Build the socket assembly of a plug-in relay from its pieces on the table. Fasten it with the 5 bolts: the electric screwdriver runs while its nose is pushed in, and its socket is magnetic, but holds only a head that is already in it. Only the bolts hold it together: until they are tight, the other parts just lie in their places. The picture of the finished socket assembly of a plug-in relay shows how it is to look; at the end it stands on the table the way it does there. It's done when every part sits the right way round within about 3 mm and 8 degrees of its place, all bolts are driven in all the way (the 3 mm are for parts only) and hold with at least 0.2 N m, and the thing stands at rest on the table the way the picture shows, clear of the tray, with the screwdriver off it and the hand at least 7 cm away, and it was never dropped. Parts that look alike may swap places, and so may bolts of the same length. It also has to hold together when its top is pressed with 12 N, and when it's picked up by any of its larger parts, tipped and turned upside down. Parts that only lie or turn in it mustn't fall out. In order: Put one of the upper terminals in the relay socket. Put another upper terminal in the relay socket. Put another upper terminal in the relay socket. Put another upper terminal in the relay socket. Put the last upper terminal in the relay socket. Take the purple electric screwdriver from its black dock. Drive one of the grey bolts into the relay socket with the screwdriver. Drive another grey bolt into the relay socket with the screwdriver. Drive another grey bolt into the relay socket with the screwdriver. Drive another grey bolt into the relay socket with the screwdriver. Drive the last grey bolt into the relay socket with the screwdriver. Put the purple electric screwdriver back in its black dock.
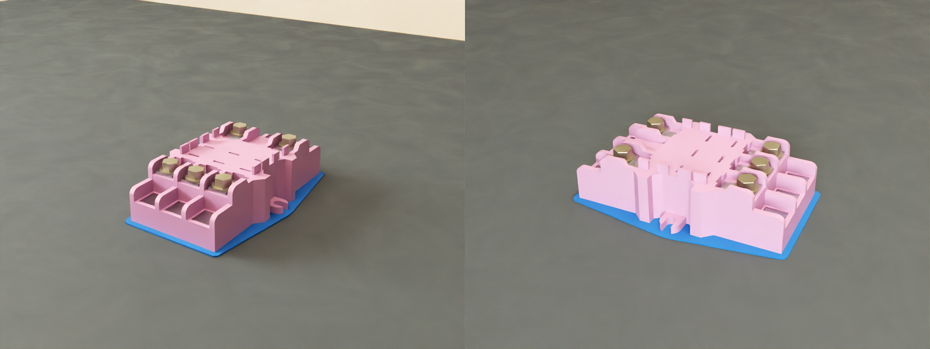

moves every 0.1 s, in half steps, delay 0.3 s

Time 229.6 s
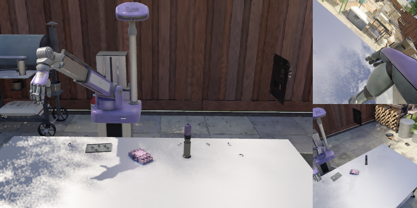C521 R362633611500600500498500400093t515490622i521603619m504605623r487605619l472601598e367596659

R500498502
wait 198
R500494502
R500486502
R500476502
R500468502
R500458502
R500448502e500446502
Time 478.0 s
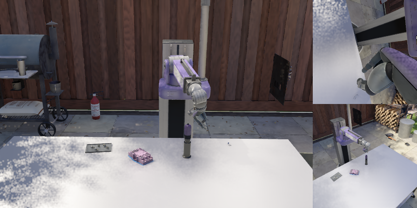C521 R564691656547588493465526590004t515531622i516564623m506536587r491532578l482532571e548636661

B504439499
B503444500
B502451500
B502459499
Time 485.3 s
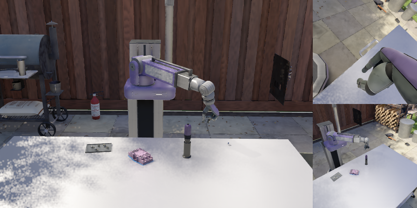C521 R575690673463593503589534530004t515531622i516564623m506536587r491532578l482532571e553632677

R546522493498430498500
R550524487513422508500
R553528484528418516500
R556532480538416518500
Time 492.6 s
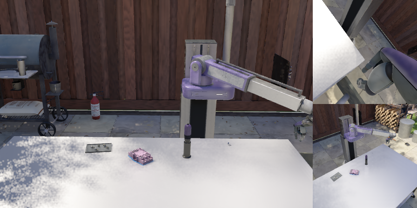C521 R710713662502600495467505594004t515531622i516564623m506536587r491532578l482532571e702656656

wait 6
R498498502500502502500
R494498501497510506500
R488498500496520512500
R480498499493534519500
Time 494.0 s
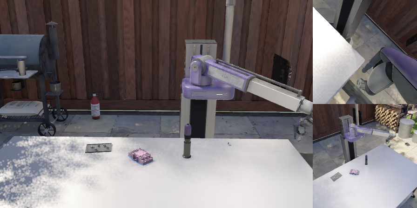C521 R707713662491599493483506598004t515531622i516564623m506536587r492532578l482532571e701657655

R461498503468576500500
R459498504467580493500
R457496502469580492500
R462494499480574497500
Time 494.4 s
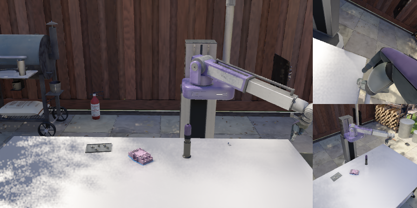C521 R700713662475596487527520594004t515531622i516564623m506536587r492532578l482532571e692655657

R462494495493570505500
R463496493506566513500
R461498492515564520500
R463498493522558527500
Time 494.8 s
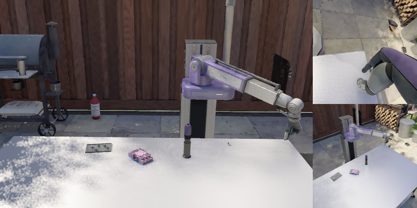C521 R692712662469594486571533562004t515531622i516564623m506536587r492532578l482532571e673651666

R463500491529554536500
R463500491538552546500
R463502489539550552500
R463502489535550551500
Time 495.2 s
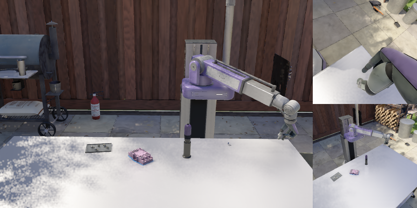C521 R684712661454588513586540531004t515531622i516564623m506536587r492532578l482532571e667652662

R461504488528552548500
R461502492514554542500
R461500492505556537500
R458498494499558534500
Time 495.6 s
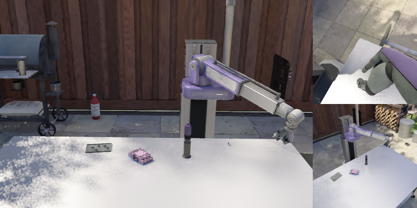C521 R676711660440561552576563514004t515531622i516564623m506536587r492532578l482532571e669659648

R455498492497558534500
R452498493497558534500
R454500496497558534500
R454500498497558534500
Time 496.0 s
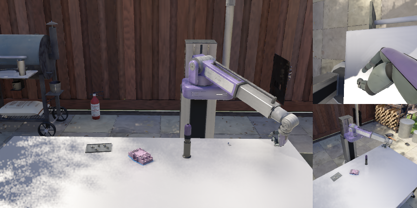C521 R668711660453544577558580490004t515531622i516564623m506536587r491532578l482532571e661662642

R454498498499558534500
R454498498500558532500
R456498500500558532500
R456498500501558535500
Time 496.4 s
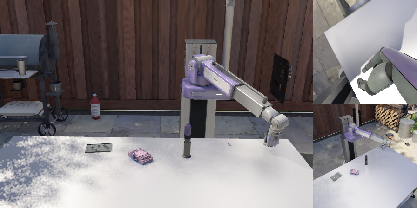C521 R660711659478537590529591470004t515531622i516564623m506536587r492532578l482532571e648662642

R458496500501558535500
R456496500501558533500
R453494503501558533500
R455496504503558533500
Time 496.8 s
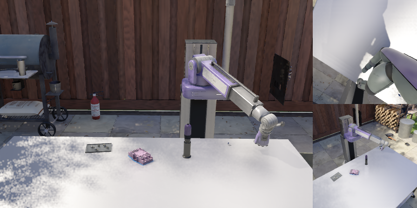C521 R652711659509534593493594466004t515531622i516564623m506536587r492532578l482532571e636661643

R455496504503558535500
R455496504503558533500
R455494506503558533500
R457496504503558533500
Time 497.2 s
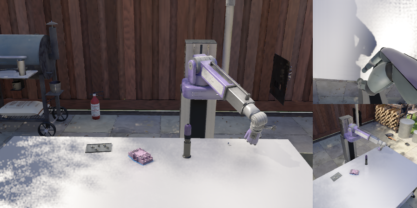C521 R644711659538538584460589478004t515531622i516564623m506536587r492532578l482532571e625659647

R457496504505558533500
R457496502505558533500
R457496504505558533500
R459496504505558533500
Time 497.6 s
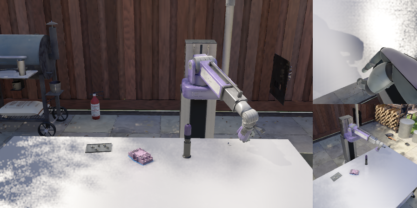C521 R637710659559548565436577502004t515531622i516564623m506536587r492532578l482532571e616657651

R461496505507558533500
R461494503507560533500
R461492503508558531500
R461492503508558531500
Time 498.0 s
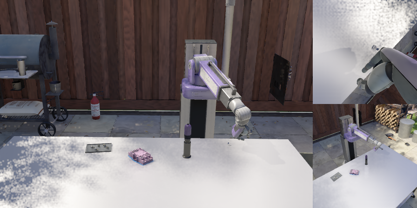C521 R629710658569561540428560534004t515531622i516564623m506536587r492532578l482532571e608655655

R461494503508558531500
R463496505510560532500
R463496505510558532500
R467500503508548527500
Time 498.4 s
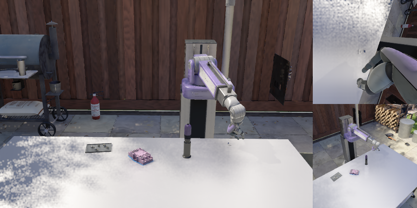C521 R621710658565574515437542565004t515531622i516564623m506536587r492532578l482532571e602653658

R475504503505536519500
R486506502503522510500
R494506501501512506500
R498504502
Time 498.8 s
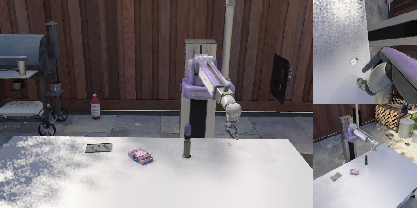C521 R614710658551586498459527587004t515531622i516564623m506536587r492532578l482532571e598652660

hold
hold
hold
hold
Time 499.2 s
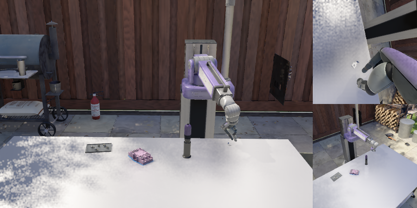C521 R613711658547588495465524590004t515531622i516564623m506536587r492532578l482532571e597653661

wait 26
R498500500
R492504499
R488510496
R484512496500502500500
R485514494
R488516496
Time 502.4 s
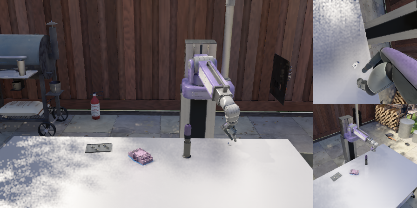C521 R612712657547588495465524590004t515531622i516564623m506536587r492532578l482532571e597653660

R494516497
R498516500
R500514502
R500512502
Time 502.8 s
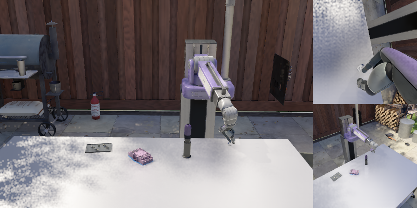C521 R610715656547588495465524591004t515531622i516564623m506536587r492532578l482532571e594656659

R500508502
R500506502
R498504500
R486502496
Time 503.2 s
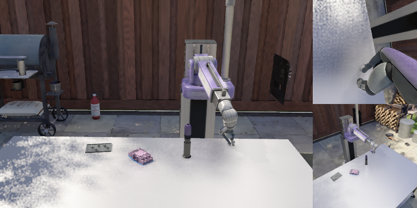C521 R610718656547588495465524591004t515531622i516564623m506536587r492532578l482532571e595658659

R475500490
R471498488
R472498486
R471498488
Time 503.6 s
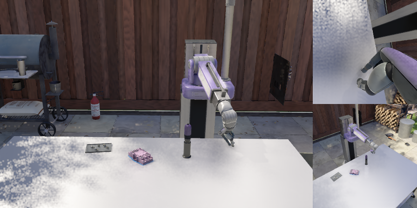C521 R608719656547588495465524591004t515531622i516564623m506536587r492532578l482532571e594659659

R470500486
R472500486
R474500486
R474498486
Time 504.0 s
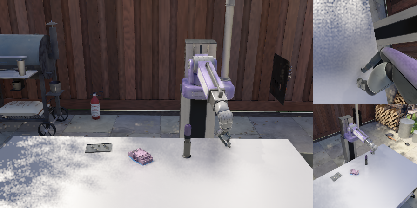C521 R603719653548588495465524591004t515531622i516564623m506536587r492532578l482532571e589659656

R472498486
R472498486
R472498486
R470498486
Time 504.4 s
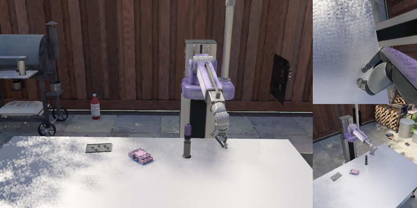C521 R598719650548588495465524591004t515531622i516564623m506536587r492532578l482532571e585660653

R470498484
R470498484
R472498486
R471500488
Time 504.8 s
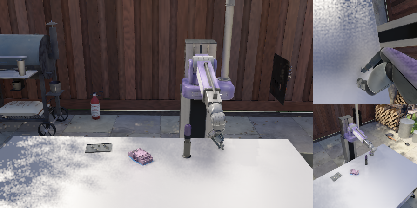C521 R592719647547588495465524591004t515531622i516564623m506536587r492532578l482532571e580660650

R470500486
R472500486
R472500486
R470500486
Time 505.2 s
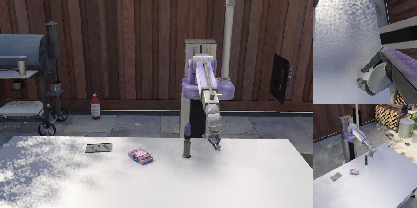C521 R586719644548588495465524591004t515531622i516564623m506536587r492532578l482532571e576660647

R472498486
R481494491
R492488499
R500480502
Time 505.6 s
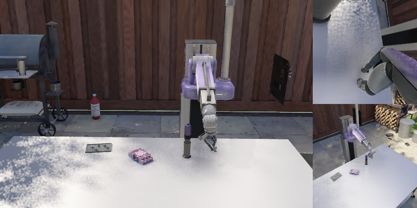C521 R580719640548588495465524591004t515531622i516564623m506536587r492532578l482532571e571660644

R502474500
R502474500500500502500
R501480504501502508500
R507484511501504520500
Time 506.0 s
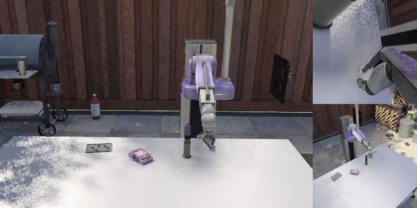C521 R579717640547588494465524591004t515531622i516564623m506536587r492532578l482532571e569658643

R512486516501504535500
R515488520501506549500
R517494523502508555500
R514498518504506545500
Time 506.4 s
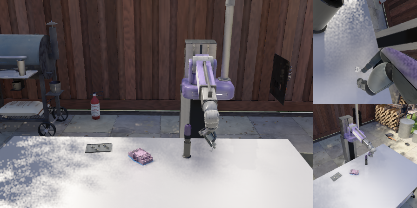C521 R580713641539592494465520591004t515531622i516564623m506536587r492532578l482532571e572654644

R508500513502504531500
R503500506502502516500
hold
hold
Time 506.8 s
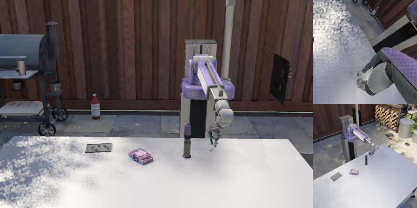C521 R581712645507600495464507593004t515531622i516564623m506536587r492532578l482532571e588654647

hold
hold
hold
hold
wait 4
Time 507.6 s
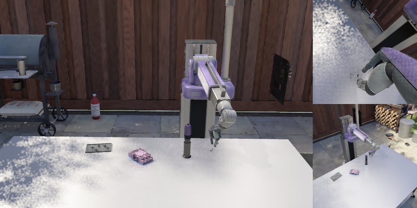C521 R582713645502600495464505593004t515531622i516564623m506536587r492532578l482532571e591655647

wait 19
R500498502500498498500
R498494502501494494500
R496492499504486488500
R494492499505474478500
R494496499508462471500
R492498499509452463500
R492500497510448459500
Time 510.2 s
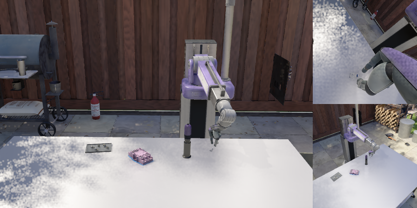C521 R582712645506600497460505592004t515531622i516564623m506536587r492532578l482532571e590654647

R493500495510448459500
R493502495508448459500
R493504495508448459500
R495504495506446458500
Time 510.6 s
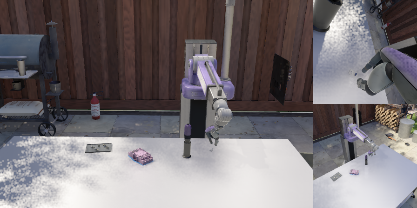C521 R581711645529595508436513576004t515531622i516564623m506536587r492532578l482532571e585653646

R497502495506446458500
R497502495504446458500
R497502494504446458500
R497502495502448460500
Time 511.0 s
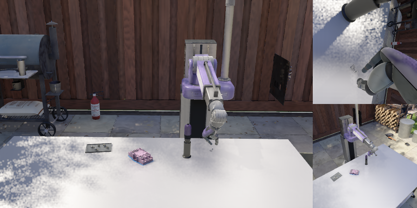C521 R581712644548583529419530550004t515531622i516564623m506536587r492532578l482532571e580654644

R499502496502446460500
R501502496502446460500
R501502494502446458500
R501502496500448458500
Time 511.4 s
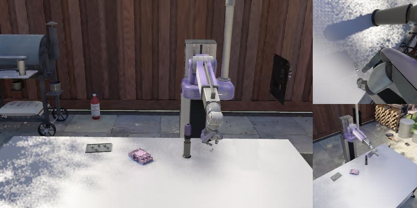C521 R581712644555566551418554520004t515531622i516564623m506536587r492532578l482532571e575656641

R501500496498446459500
R501500496498446459500
R503500496498446459500
R503500496496448459500
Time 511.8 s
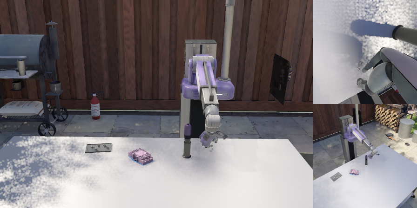C521 R581712643549550571435575492004t515531622i516564623m506536587r492532578l482532571e573658637

R502500498494446459500
R502500498494446459500
R504500501493446461500
R504498501493446461500
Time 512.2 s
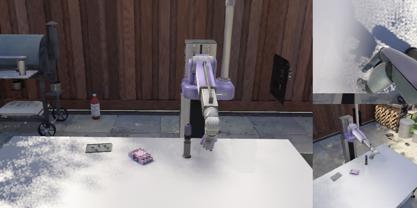C521 R581712643531540586466589471004t515531622i516564623m506536587r492532578l482532571e572660634

R504496501491446460500
R504496501492446458500
R504496503491448460500
R504496503487446462500
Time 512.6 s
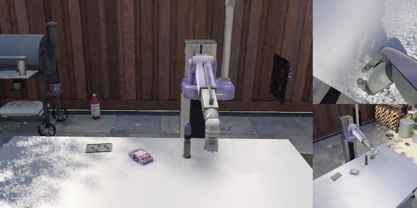C521 R581712643508538592505592461004t515531622i516564623m506536587r492532578l482532571e572661632

R504496503481448463500
R501494504469448465500
R499492508454450471500
R501490510443450474500
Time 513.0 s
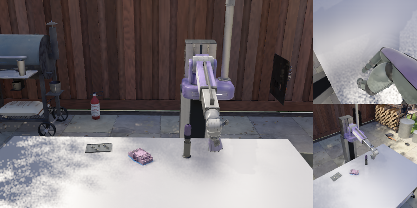C521 R581712643485546588544582465004t515531622i516564623m506536587r492532578l482532571e573661632

R501490510441448478500
R499492510448448483500
R499494510458446486500
R499498508470442486500
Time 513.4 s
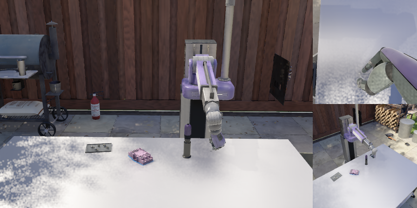C521 R581712643469573561572560465004t515531622i516564623m506536587r492532578l482532571e574654643

R497498504482438485500
R496498501498436484500
R498498502513432478500
R496498499524430473500
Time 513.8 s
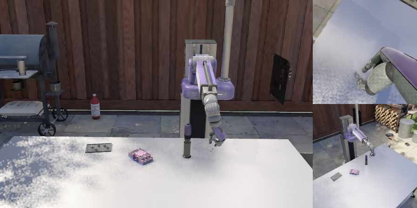C521 R581711643463590522589541481004t515531622i516564623m506536587r492532578l482532571e574650657

R496498499526428471500
R494498499518432470500
R496498501502438468500
R494498501490446468500
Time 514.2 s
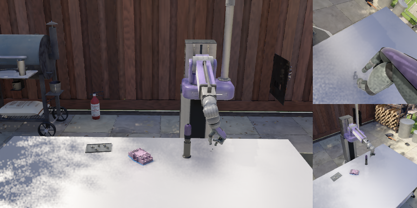C521 R581711642470595510593527527004t515531622i516564623m506536587r492532578l482532571e572651651

R494502503486456472500
R494506501487468480500
R498508502491482489500
R500506502497492495500
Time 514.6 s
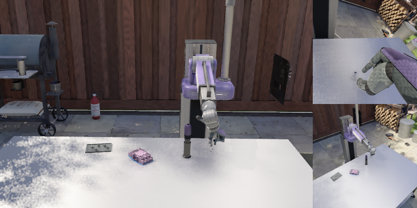C521 R581711642487599504575508565004t515531622i516564623m506536587r492532578l482532571e570654644

hold
hold
hold
hold
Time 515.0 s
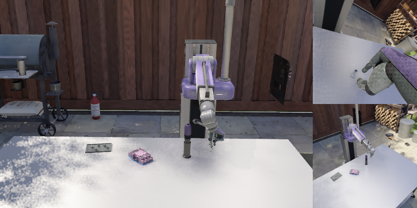C521 R580713642497600496565505576004t515531622i516564623m506536587r492532578l482532571e568655645

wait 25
R493506507500504500500
R488518514500508500500
R486522514498508498500
R491516507
R494508503500502500500
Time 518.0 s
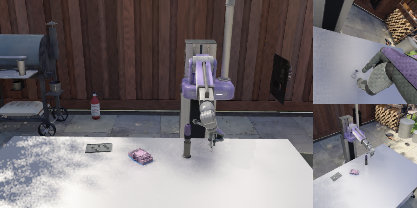C521 R580714643496600496566505575004t515531622i516564623m506536587r492532578l482532571e568656645

R496508501
R498508502
R500506502
R502506502
